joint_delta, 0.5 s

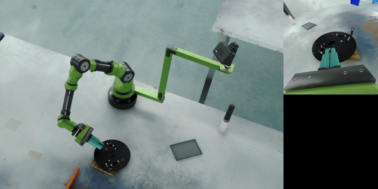R joints 37 49 17 107 27 83 6, 375 42 811, 1 92 -38, 100 0 1, 6. Camera 1297 494 2383, -64 -19 -75, -37 92 9

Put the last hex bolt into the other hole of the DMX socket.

R502500500503500500498499
